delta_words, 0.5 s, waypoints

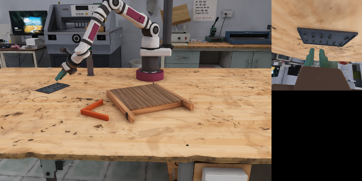R -412 327 1156, -66 64 40, -51 1 -86, 12. Camera 384, 0 33 94, 100 1 0

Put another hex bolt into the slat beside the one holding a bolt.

R left 33 down 26 away 7 tipaway 2 cw 1 tipleft 4
